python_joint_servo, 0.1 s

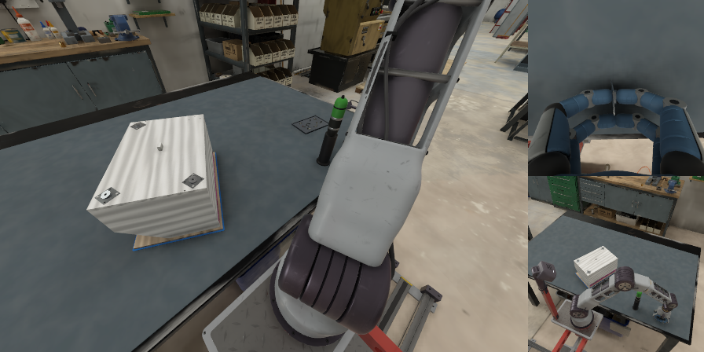R joints 68 35 94 -2 53 26, 533 -539 4, -4 3 -100, -4 -100 -3, 2, tips 18 -11 127, 18 8 126, -18 6 125, -18 -7 126. Torso joints 217. Base. Camera 311 138 430, 53 -45 -72, -65 -76 0
arm.servo_j([1.181, 0.611, 1.648, -0.037, 0.934, 0.448])
arm.gripper.move(0.002)
arm.move_thumb(0.018, -0.011, 0.127)
arm.move_index(0.018, 0.008, 0.126)
arm.move_middle(-0.018, 0.006, 0.125)
arm.move_ring(-0.018, -0.007, 0.126)
torso.move(0.217)
base.move(0.000, 0.000, 0.000)

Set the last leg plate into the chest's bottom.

arm.servo_j([1.177, 0.597, 1.661, -0.038, 0.936, 0.452])
arm.gripper.move(0.001)
arm.move_thumb(0.018, -0.009, 0.128)
arm.move_index(0.018, 0.007, 0.128)
arm.move_middle(-0.018, 0.007, 0.128)
arm.move_ring(-0.018, -0.008, 0.129)
